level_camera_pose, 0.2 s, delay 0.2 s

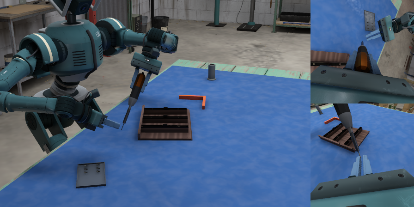R -156 635 1400, 75 52 41, 54 -12 -83, 8. L -75 523 1495, -36 82 -44, -93 -33 14, 32. Base. Camera 747, -1 37 93, 100 1 0
R461659600575552541554488417008 L481631624464582456407467514032 B500500500

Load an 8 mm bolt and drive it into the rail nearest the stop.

R457661593567565536518532407009 L488631634485597483401485501000
